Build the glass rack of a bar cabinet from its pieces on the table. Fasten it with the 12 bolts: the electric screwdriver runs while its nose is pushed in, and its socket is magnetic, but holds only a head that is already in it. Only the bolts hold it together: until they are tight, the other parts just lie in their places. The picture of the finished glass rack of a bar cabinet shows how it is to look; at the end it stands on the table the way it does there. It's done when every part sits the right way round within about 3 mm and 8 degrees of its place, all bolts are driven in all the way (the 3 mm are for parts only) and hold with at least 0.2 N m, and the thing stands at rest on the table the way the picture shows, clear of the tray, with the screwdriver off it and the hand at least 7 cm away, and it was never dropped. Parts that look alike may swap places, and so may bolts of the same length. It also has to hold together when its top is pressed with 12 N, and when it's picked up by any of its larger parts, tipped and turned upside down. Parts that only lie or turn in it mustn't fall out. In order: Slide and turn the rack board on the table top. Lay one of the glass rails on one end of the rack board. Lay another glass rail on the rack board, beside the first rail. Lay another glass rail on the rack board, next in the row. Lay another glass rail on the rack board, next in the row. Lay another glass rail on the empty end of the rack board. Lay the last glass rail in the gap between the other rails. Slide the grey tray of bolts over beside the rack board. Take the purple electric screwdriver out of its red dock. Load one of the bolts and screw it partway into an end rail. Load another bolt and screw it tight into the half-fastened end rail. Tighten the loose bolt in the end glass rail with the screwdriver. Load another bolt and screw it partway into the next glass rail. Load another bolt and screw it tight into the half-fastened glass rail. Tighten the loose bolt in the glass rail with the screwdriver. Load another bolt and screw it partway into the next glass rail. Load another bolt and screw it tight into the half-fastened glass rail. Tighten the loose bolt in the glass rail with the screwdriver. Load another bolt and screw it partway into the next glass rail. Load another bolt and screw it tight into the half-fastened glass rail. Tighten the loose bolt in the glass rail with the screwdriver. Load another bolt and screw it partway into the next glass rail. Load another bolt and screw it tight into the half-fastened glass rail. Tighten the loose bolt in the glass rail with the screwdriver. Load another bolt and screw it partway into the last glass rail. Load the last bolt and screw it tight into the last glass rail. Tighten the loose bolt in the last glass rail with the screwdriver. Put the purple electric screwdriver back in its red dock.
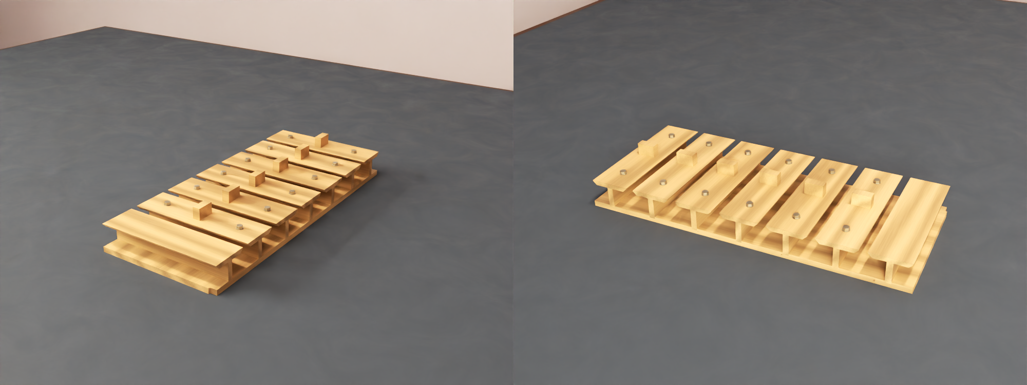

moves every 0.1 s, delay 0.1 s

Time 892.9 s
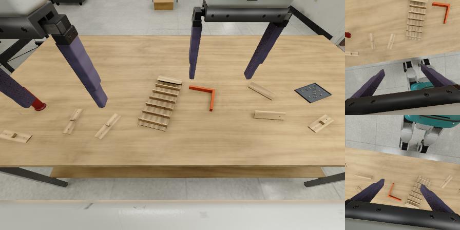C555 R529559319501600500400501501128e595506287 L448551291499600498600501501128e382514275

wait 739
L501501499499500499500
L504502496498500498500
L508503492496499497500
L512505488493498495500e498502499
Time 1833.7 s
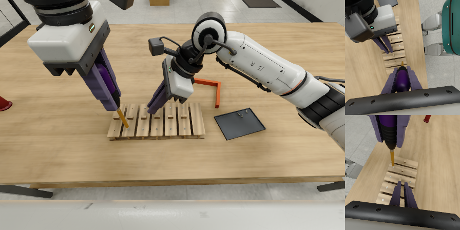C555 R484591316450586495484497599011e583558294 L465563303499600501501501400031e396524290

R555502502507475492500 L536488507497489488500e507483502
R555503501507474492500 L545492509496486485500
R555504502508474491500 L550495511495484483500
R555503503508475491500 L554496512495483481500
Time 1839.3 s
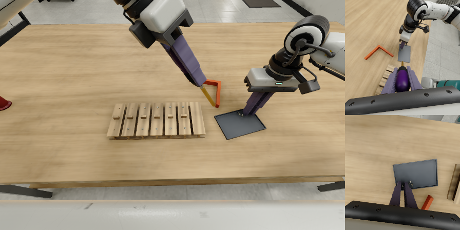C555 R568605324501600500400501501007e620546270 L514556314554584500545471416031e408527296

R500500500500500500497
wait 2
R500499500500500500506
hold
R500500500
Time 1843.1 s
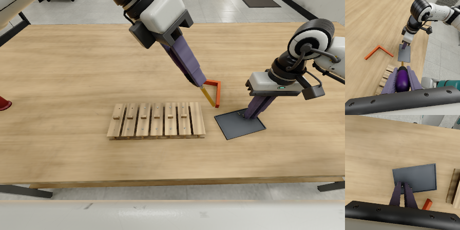C555 R568605320501600501400501501011e621548268 L514556314554584500545471416031e408527296

R500496501502500500500
R500494503506500500496
R500493505509500500500
R500494507513500500500
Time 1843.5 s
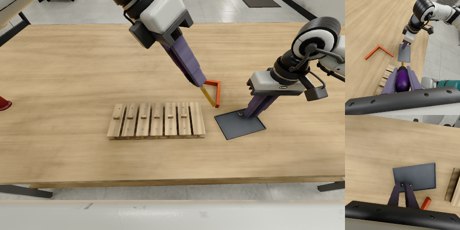C555 R568603321501600507400501501016e622547267 L514556314554584500545471416031e408527296

R500495509516500500500
R500495509516500500500
R500495508515500500500
R500496506511500500500
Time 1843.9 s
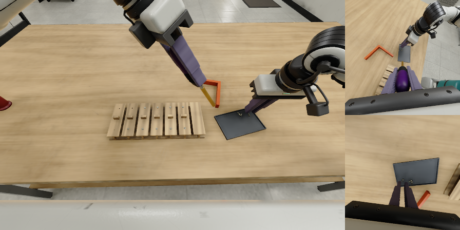C555 R569600325502595531400501502012e627546259 L514556314554584500545471416031e408527296

R500498504507500500500
R500499502504500500503
hold
hold
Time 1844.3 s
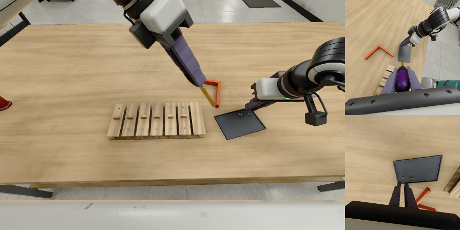C555 R569599327502592538400501502012e628546257 L513556314554584500545471416031e408527296

hold
R500500500500500500503
R500500500500500500496
hold
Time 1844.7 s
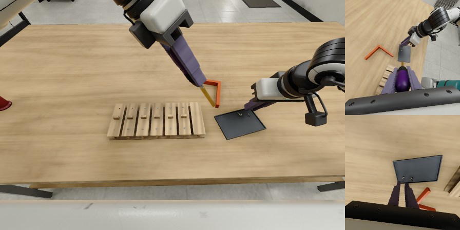C555 R569599327502592538400501502015e628546257 L513556314554584500545471416031e408527296

hold
hold
hold
Re498508500
hold
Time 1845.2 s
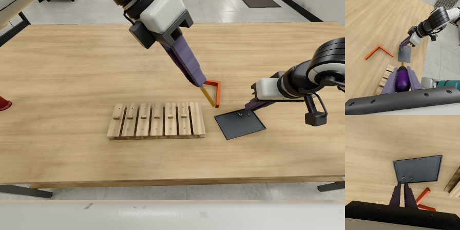C555 R569599327502592538400501502011e628548257 L514556314554584500545471416031e408527296

hold
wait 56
R500500500500501500500
R501500499500504500500
R501501499500507500503
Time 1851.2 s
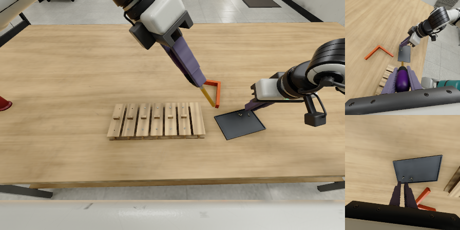C555 R569600327502593538400501503011e628549257 L514557314554584500545471416031e408527296

R501502498500511500500
R502503498500513500500
R502504498500512500500
R502506498500509500503
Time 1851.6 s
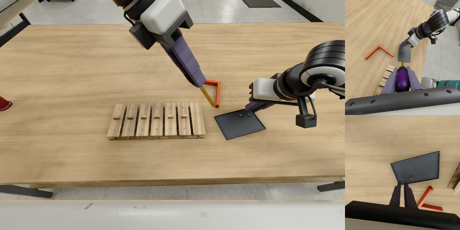C555 R569600326508592537402501517011e626550259 L513557314554584500545471416031e408527296

R501508499500505500495
R500508500500503500500
R500506500
R500503500500500500505
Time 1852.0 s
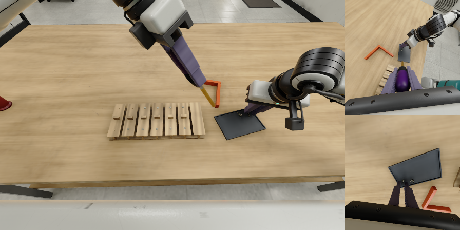C555 R570604325511593536404501527011e625552260 L514557314554584500545471416031e408527296

hold
R500501500500500500497
hold
R500501500500500500497
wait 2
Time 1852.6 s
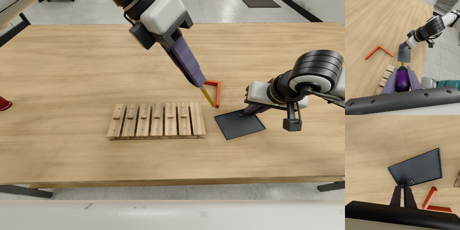C555 R570604325511592536404501527009e625552260 L514557314554584500545471416031e408527296

R500501500500500500497
hold
hold
hold
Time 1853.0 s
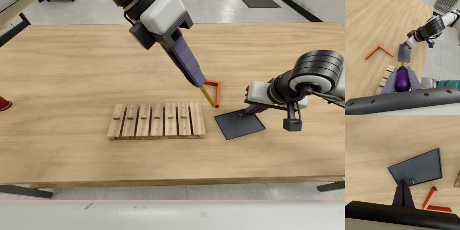C555 R570604325511592536404501527002e625552260 L514557314554584500545471416031e408527296

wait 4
Re499504500
hold
hold
hold
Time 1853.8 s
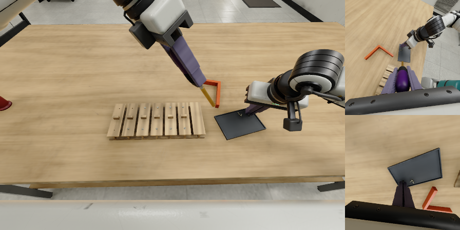C555 R570604325511592536404501527002e625553260 L513556314554584500545471416031e408527296

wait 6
R500499499
R500496499
R500493499498503502500
R499491497496508505500
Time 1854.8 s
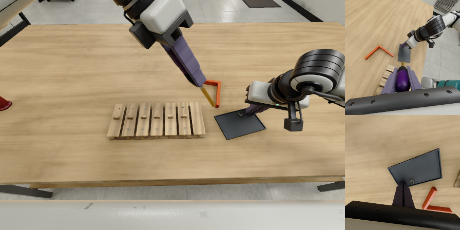C555 R570603325511593536404501527002e625552260 L514556314554584500545471416031e408527296

R498492495494515508500
R498494492491522512500
R498496491488527514500 L503500500
R497498490487529516500 L508501500
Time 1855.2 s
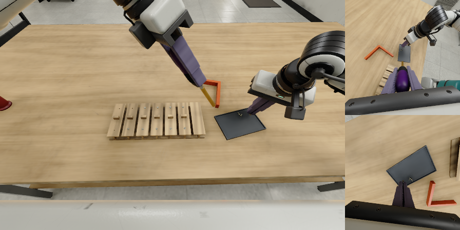C555 R570600322506596526412493548002e624552262 L514556314554584500545471416031e408527296

R496499490487530517500 L518503500
R496499490488530517500 L529503500
R496498491488530517500 L537505500
R495498492487530517500 L542507500
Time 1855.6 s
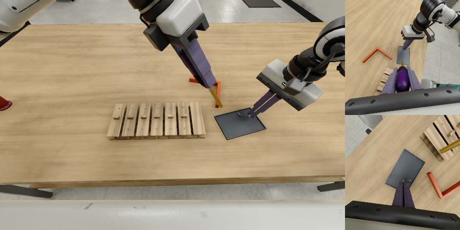C555 R568600317489599507445488583002e625552260 L521558314554584499545471416031e415527299

R495498492488528516500 L540509500e534497507
R496498493489525514500 L532510500
R497498495491520511500 L521508500
R497499497494513507500 L511507501
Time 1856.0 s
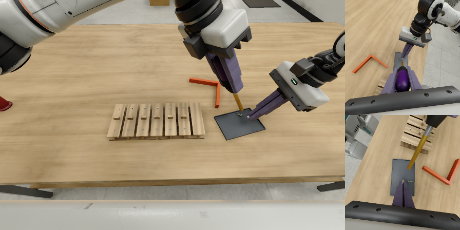C555 R565599313467594499487496599002e628551253 L538562314553585499545471416031e429527302

R498499498497507504500 L505503501
R499499499
R500500500500501500500
hold
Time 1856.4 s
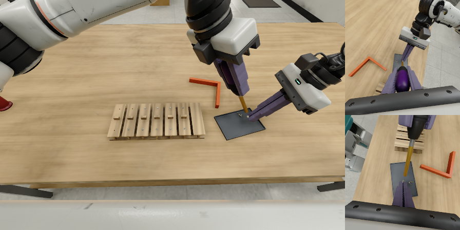C555 R564599312459591498500502600002e630551250 L541564314554584500545471416031e432528302

hold
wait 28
L500500500
L502502500
L503505499
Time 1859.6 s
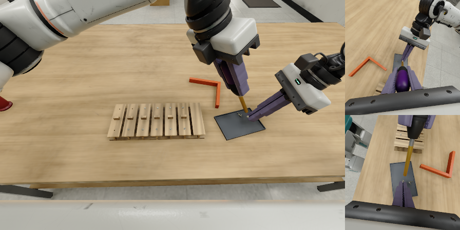C555 R564599312460592498500502600002e630551250 L541564314554584500545471416031e432528302

L505508499
L506510499
L506510500
L505507500
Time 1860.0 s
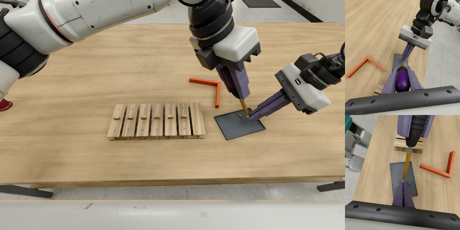C555 R564599312460592498501502600002e630551250 L543569313553585500545471416031e434530303

R500499500 L503504500
L502502500502503500500
L501501500507510500500
L500500500512517500500
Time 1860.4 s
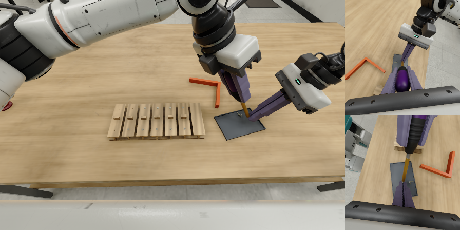C555 R564599312460592498501502600002e630551250 L545570313554584499544472415031e435531303

L500500500514520500500
L500500500514521500500
L500500500514521500500
L501500500514520500500
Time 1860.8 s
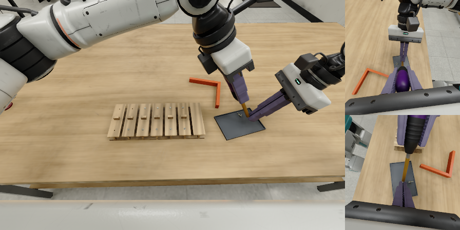C555 R564599312460592499501502600002e630551250 L545570313554584500517490402031e435532303

L501500500514520500500
L501500500514520500500
L500500500513520500500
L500500500514520500500
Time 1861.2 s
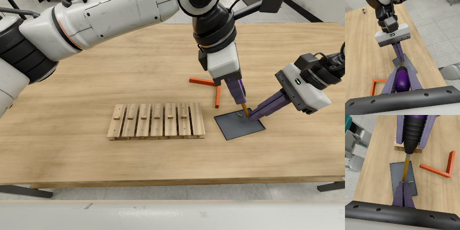C555 R564599312460592499501502600002e630551250 L545570313554584501486510402031e435532303

L500499500514521499500
L500499500512518500500
L501500500507510500500
L501500500500500500500
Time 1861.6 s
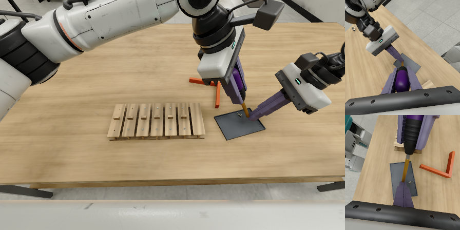C555 R564599312460592498500502600000e630551250 L545570313554584502458529414031e435533303

L501500500493490500500
L501499500488482500500
L500499500487479499500
L500499500487479499500
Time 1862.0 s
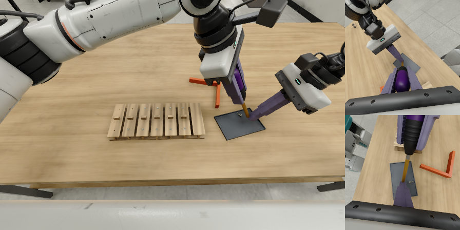C555 R564599312460592498501502600000e630551250 L545571313554584501469521408031e436533303

L500499500486479499500
L500499501486479500500
L500500500486480500500
L500500500487480500500
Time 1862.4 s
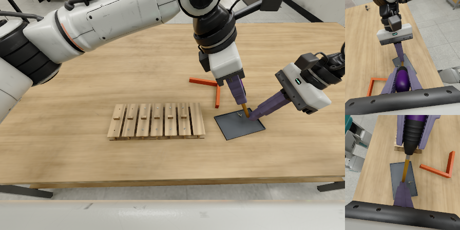C555 R564599312460592499501502600000e630551250 L545571313553585500504498400031e436534303

L500500500487479500500
L500499500486479500500
L499499500486480500500
L500500500488482500500
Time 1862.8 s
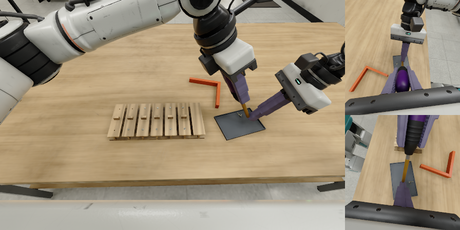C555 R564599312460592498500502600000e630551250 L545571313553585500534478409031e436534303

L500500500494490500500
hold
hold
L500499500
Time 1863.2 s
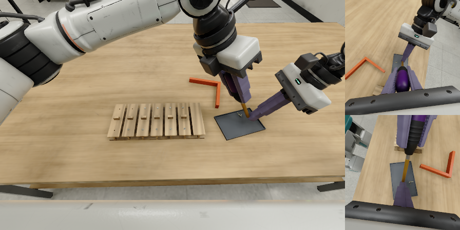C555 R564599312460592498500502600000e630551250 L545571313553585500545471416031e436534303

Le522555495
hold
hold
hold
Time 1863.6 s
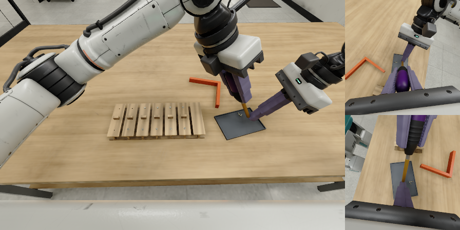C555 R564599312460592498500502600000e630551250 L545570313553585500546472416031e441547301

hold
hold
hold
hold
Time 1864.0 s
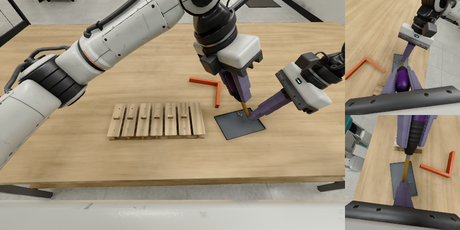C555 R564599312460592499501502600000e630551250 L545570313553585500545471416031e441547302

hold
hold
hold
hold
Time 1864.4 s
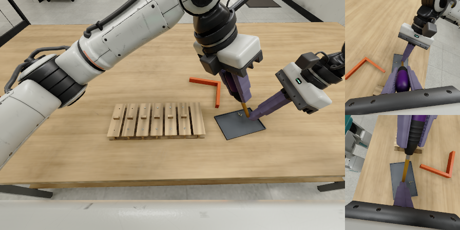C555 R564599312460592498500502600000e630551250 L545570313553585500545471416031e441547302

hold
R500499500500500500514
R500500500500500500511
hold
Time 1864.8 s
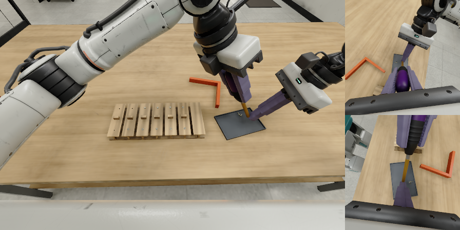C555 R564598312460592499500502600000e630551250 L545570313553585500545472415031e441547302

hold
hold
hold
hold
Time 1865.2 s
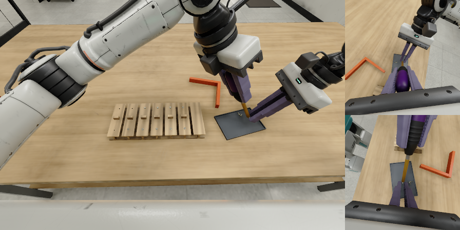C555 R564599312460592499500502600011e630551250 L545570313553585500545471416031e441547302

L498497500
L496494500
R499499499 L491488500
R499498499 L485482500
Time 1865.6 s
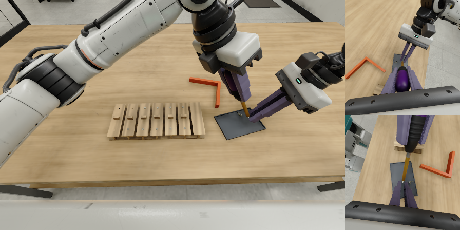C555 R564598312460592498501502600011e630551250 L543568313553585500545471416031e440546302

R495492500 L475480502501502503500
R488485500 L465483504503505506500
R477483500500500501500 L457487505504507508500
R466485500500500502500 L451491506504509510500
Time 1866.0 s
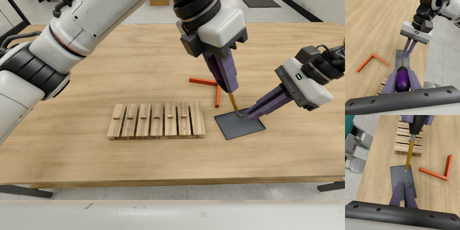C555 R559593312459591499500502600011e628551254 L529561315547588500542478412031e433541302

R457490500500500502500 L449494507504510511500
R452495499500500503500 L448495507505510512500
R449499498500500503500 L447496507504510513500
R449500498500500503500 L448496508503511513500
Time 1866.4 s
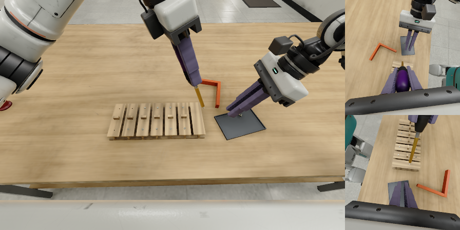C555 R541591312457590498501502600011e623555263 L509559318533594501532489406031e425537302

R449499499500500504500 L447496508503511512500
R449499499500500504500 L447497508503511512500
R449499499501500503500 L447497507503511512500
R450500499501500503500 L448498508502511513500
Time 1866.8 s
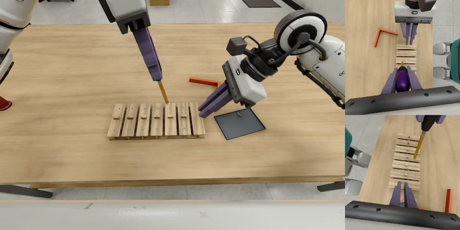C555 R519590311453588498500502600011e611560276 L486557321516599501517498402031e416533300

R450499499500500504500 L452501507501510512500
R450499499500500504500 L458503506501509509500
R449499499500500503500 L470508504501506506500
R449499499500500503500 L484513502500503504500
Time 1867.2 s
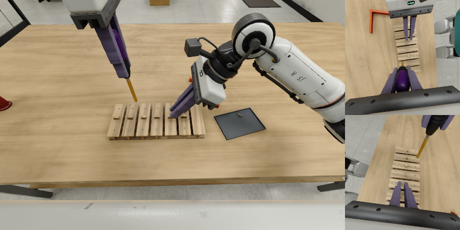C555 R497590311449586498500502600011e596563286 L467559324501600502503502400031e406526295

R453500499501500504500 L494514501
R459501499 L499511501
R469503499500500502500 L500506500
R482507500500500502500
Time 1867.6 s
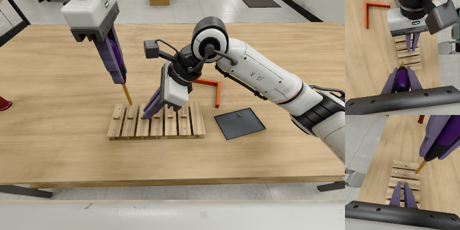C555 R477591310446584498500502600011e581564293 L464564325498600501501501400031e403529294

R492509500
R498509500
R500508500
R501506500
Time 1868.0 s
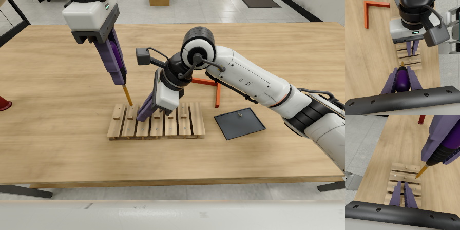C555 R473594311445583498500502600011e577565293 L464564324498600502501502400031e403529294

hold
hold
hold
hold
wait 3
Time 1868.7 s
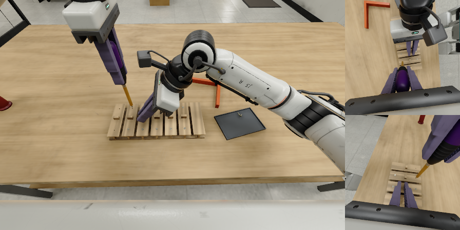C555 R473595311444583498500502600011e578566292 L464564325498600502501502400031e403529294

hold
hold
hold
hold
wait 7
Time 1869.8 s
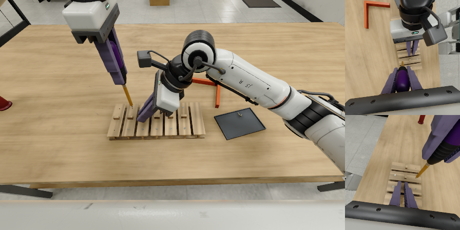C555 R473595311444583498500502600011e578566292 L464564325498600502501502400031e403529294

hold
hold
hold
hold
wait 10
